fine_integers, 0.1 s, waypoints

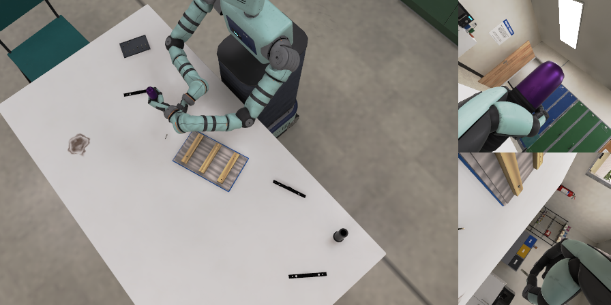R 583 18 161, 81 -51 -29, 53 84 -1, 0, tips 14 34 91, 16 45 92, 6 36 59. L 568 -38 361, -50 -85 19, -87 49 -7, 0, tips 31 -52 87, 16 -28 63, 5 -27 62. Base. Camera 833 875 1909, -19 -29 -94, -76 65 -5
58315,1841,16140,5187,18111,-3972,0,1449,3371,9097,1572,4453,9182,562,3646,5853,56767,-3789,36109,6756,-12810,9240,0,3083,-5188,8696,1634,-2752,6323,468,-2696,6239,0,0,0

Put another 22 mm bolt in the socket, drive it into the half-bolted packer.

58300,1847,16150,5249,18157,-3923,34,1495,3578,8993,1604,4295,9072,558,3646,5864,56950,-3721,34785,6667,-12702,8924,0,2846,-6257,8032,1705,-3855,4070,556,-3651,4402,-5,-114,0
